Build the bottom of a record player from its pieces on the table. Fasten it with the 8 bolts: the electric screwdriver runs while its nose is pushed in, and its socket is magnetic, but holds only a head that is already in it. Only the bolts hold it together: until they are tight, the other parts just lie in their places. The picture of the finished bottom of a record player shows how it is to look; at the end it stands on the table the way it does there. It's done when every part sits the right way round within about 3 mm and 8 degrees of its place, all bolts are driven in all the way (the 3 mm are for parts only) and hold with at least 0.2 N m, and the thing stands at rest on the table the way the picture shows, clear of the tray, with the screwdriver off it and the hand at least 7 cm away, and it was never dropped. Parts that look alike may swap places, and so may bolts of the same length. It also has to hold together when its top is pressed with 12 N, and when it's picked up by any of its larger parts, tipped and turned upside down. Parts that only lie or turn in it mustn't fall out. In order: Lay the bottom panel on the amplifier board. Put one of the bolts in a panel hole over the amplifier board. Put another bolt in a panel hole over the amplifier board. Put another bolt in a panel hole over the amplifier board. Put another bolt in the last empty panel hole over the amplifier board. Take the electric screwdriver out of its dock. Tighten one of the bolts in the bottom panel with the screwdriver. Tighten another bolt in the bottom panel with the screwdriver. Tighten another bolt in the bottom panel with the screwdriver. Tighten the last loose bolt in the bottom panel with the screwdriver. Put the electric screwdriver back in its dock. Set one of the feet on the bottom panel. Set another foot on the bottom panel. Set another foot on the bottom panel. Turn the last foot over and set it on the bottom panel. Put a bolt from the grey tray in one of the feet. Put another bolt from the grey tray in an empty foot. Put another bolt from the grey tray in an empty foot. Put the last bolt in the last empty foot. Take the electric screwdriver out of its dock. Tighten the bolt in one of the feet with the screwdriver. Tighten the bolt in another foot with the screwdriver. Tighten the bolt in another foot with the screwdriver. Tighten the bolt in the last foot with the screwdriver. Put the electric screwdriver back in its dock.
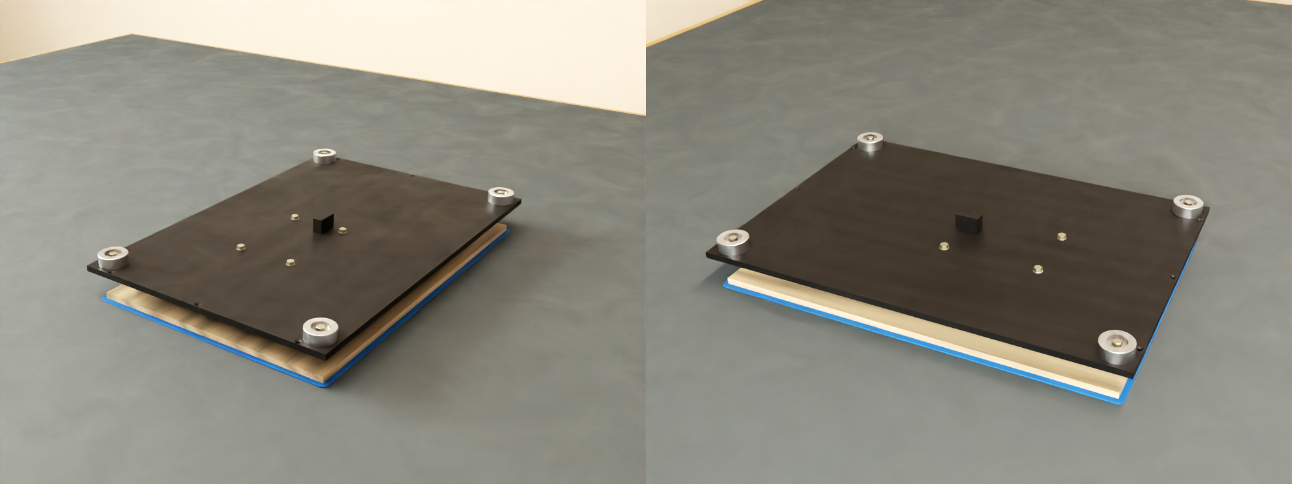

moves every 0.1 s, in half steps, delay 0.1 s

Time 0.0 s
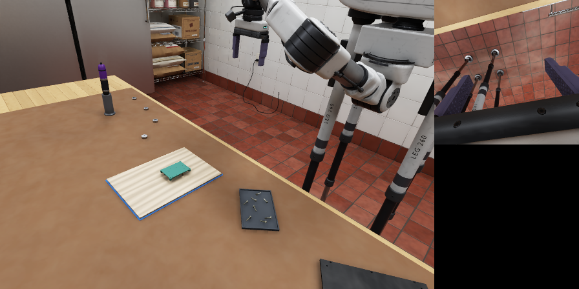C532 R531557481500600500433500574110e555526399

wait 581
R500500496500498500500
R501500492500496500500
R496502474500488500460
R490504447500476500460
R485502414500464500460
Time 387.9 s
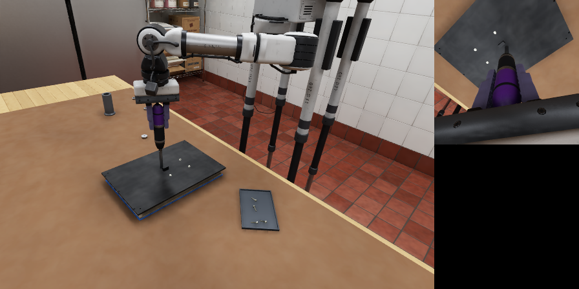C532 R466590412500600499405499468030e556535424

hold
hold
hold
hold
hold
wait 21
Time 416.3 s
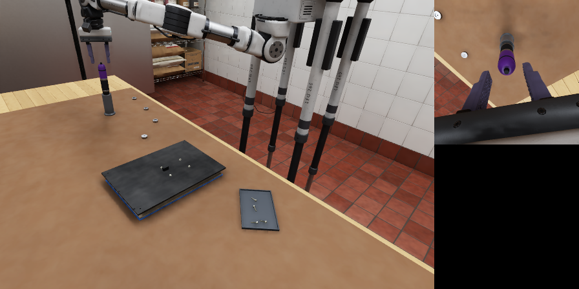C532 R387575519500600500405500468049e470528486

hold
hold
R500500500
hold
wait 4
Re502488502
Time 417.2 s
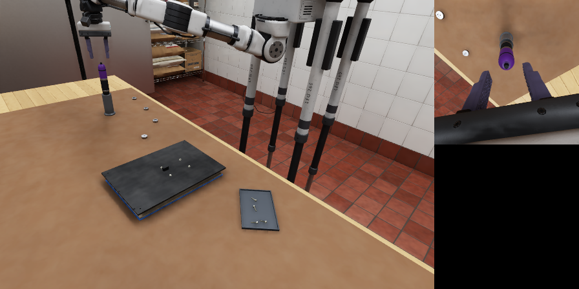C532 R387571519500600500405500469049e470526487

Re505476506
Re507470509
Re507472511
Re505476508
hold
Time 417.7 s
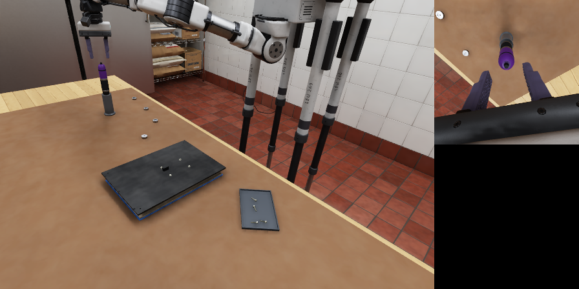C532 R387571519500600500405500469049e472521488

hold
hold
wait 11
R502500504
R505500512500500500486
R511500531
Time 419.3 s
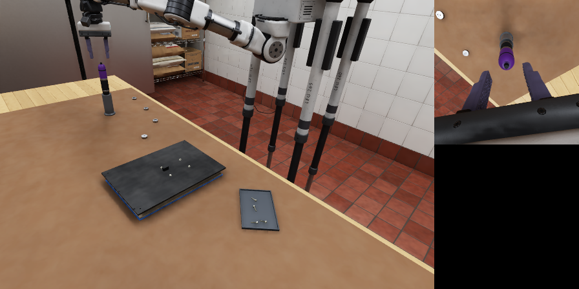C532 R387571519500600500405500468049e472519489

R518500552
R526504574
R531510589
R532526597
R534544599
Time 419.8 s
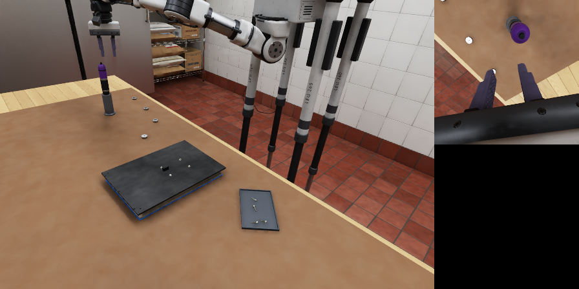C532 R392572534500600500405500468035e472517492

R536562601
R536570599
R529570587
R519568566e487522533
R511568537
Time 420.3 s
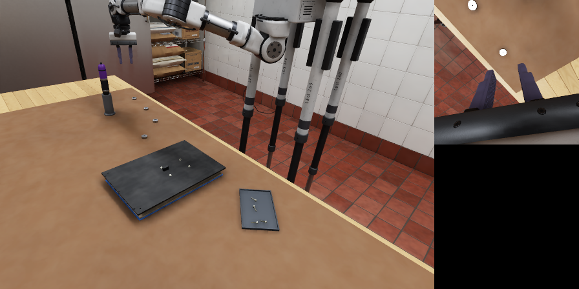C532 R400587559500600499405500469035e468522500

R507570517
R503572506
R502572502
R502572500
R500570498
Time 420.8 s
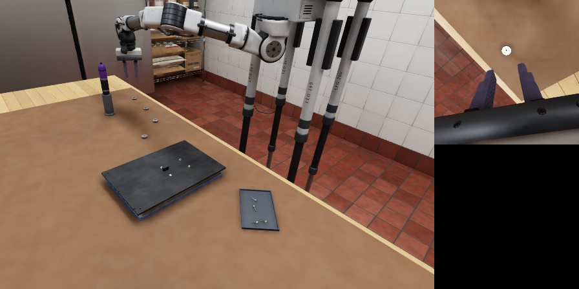C532 R402606564500600500405500468035e466530503

R500570500
R502568502
R502564502
R500558498
R500542496
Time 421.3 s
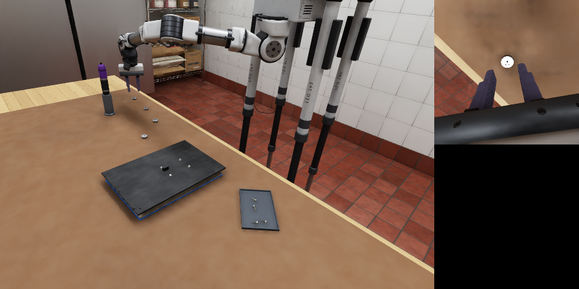C532 R403624565500600500405500468035e464539504

R500522498
R502508500
hold
R500500500
hold
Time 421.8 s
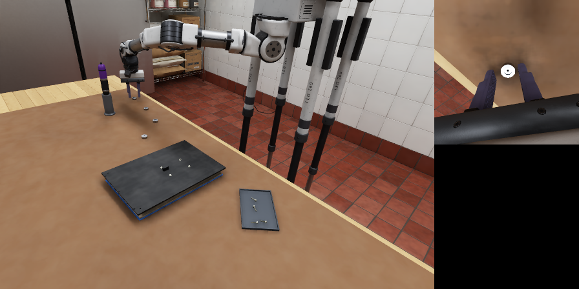C532 R403630564500600500405500468035e464543504

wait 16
R500502500
R500504500
R498510502
R498512502
R500512502
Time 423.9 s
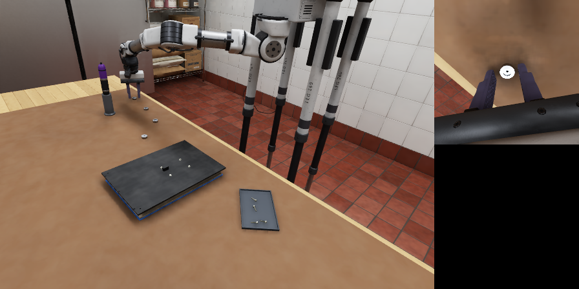C532 R402631564500600500405500468035e464543504

R500508500
hold
hold
R500500500500500500483
hold
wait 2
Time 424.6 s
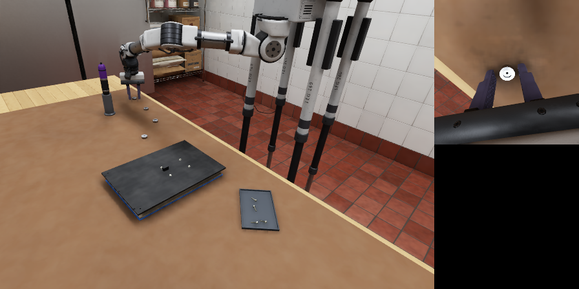C532 R402632565500600500405500468034e464544505

hold
R500500498500500500493
hold
R500494500
R498488500
R498484500
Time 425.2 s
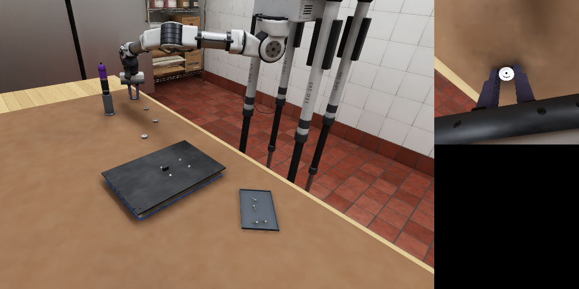C532 R402632564500600500405500468022e464544505

R498484500
hold
hold
hold
hold
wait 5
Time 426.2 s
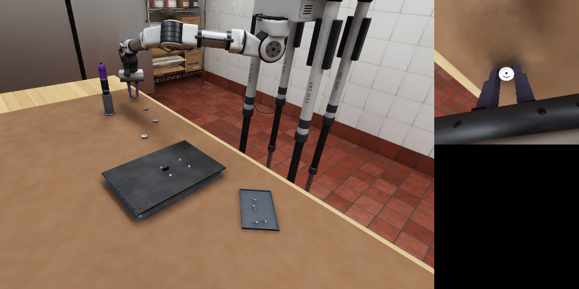C532 R402629564500600500405500468022e464543505

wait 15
R502496498
R504488494
R510472481
R517454461
R527442442
R538442427e527436422
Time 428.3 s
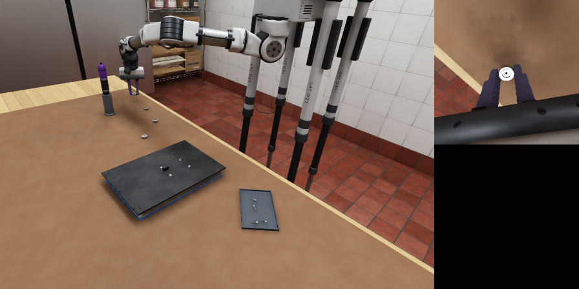C532 R404624560500600500405500468022e465538499

R547458418
R551482414
R552500410
R550504410
R552500408
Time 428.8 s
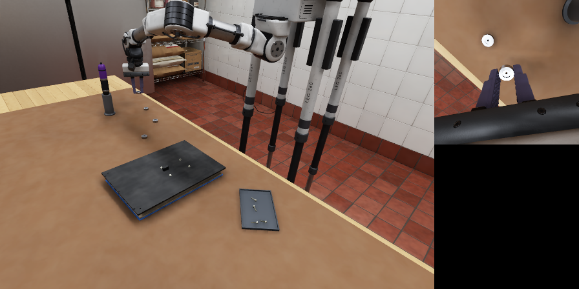C532 R416615540499600500405499468022e474526477

R556496410e555486418
R558494410e561496415
R558496410
R558498410e569502421
R558498408e575512420
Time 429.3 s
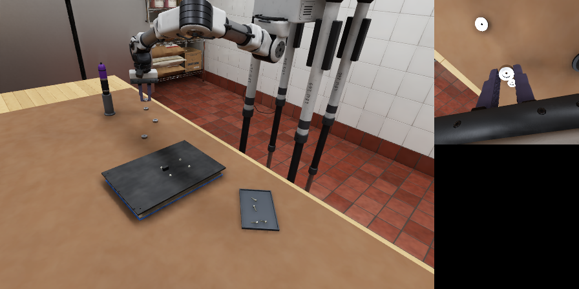C532 R431614516499600500405499468022e489522456

R556498406
R556500406
R558502410498500500500e583494447
R561504413e589518441
R563504413
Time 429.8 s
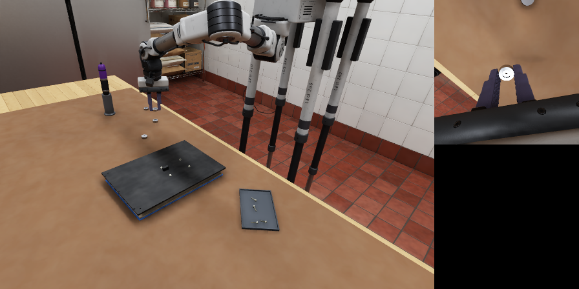C532 R446614493499600500405499468022e510522439

R561502413
R565502413e597496468
R569500413
R569500413
R567498413
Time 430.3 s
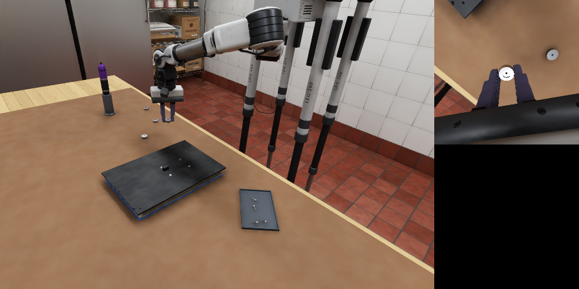C532 R463615471499600500405499469022e536523428

R561502421
R549510438
R534524459
R520542478
R509544491
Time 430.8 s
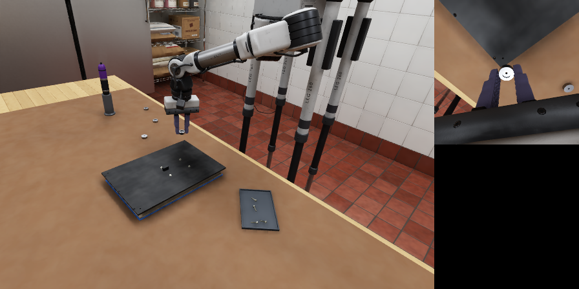C532 R477617453499600500405499468022e557523427

R502532498
R500516500
hold
hold
hold
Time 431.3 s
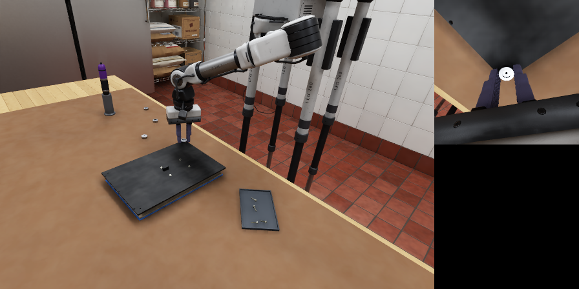C532 R478624452499600499405499468022e556527426

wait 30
R500502500
R502504500
R502506500
R500506500
hold
R500502500
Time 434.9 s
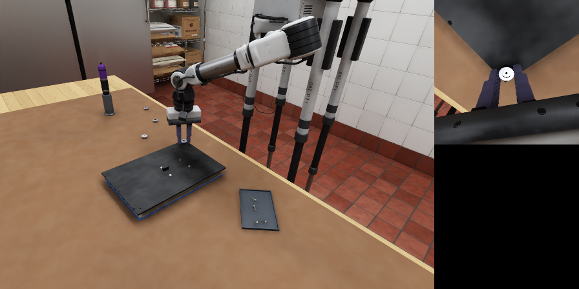C532 R479625452499600499405499468022e556527426

hold
hold
hold
hold
hold
hold
hold
hold
hold
hold
hold
hold
hold
hold
hold
hold
hold
hold
hold
hold
hold
hold
hold
hold
hold
R498502500
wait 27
R498504500500500500515
R498504500500500500508
hold
hold
hold
R500500500
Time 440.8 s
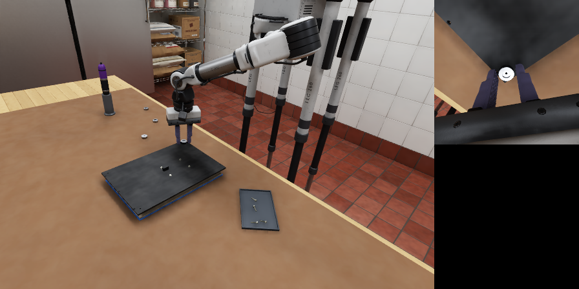C532 R478625452499600499405499468030e556528425

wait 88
R500496500
R500488500500500500504
R491470509
R478450520
R461450539
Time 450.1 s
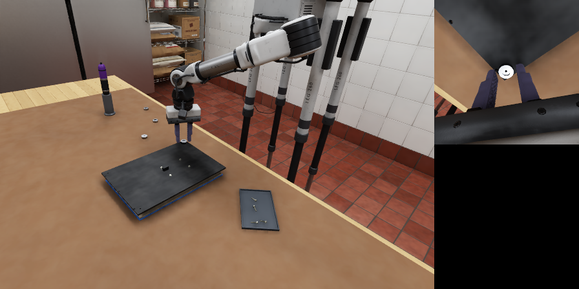C532 R478622452499600499405499468033e556526426

R441468555
R430486572
R425498582
R428502588
R434502591
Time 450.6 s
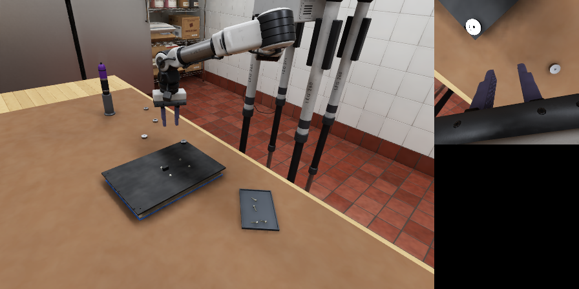C532 R463615467500600499405499468034e537524428

R440500591
R442498590
R449500588
R459504587502500500500
R469518580
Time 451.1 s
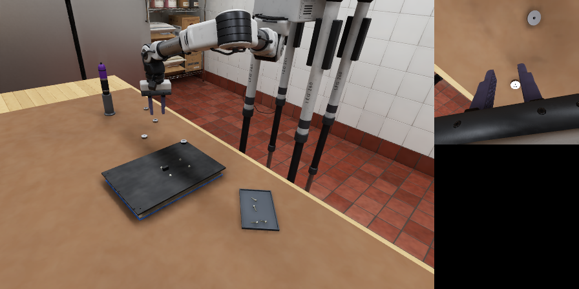C532 R447615490500600499405500468034e512526436

R476536566
R486552545
R492560523
R497550508
R500532502
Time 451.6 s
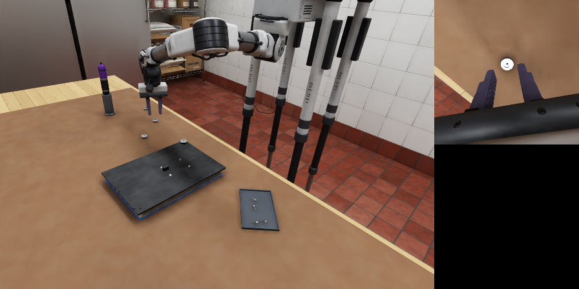C532 R441625505500600500405500468034e498534443

R500514498
hold
hold
hold
hold
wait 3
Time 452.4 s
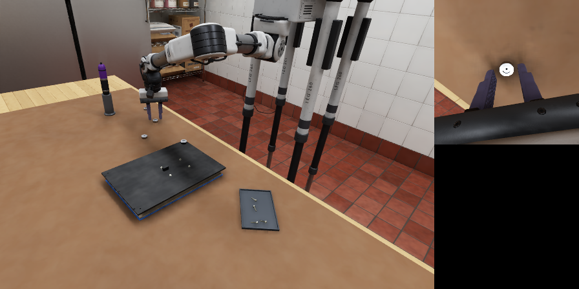C532 R441629505500600500405500468034e498536444

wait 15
R500502498
R500506498
R500510498
R500514500500502500500
R500512500
hold
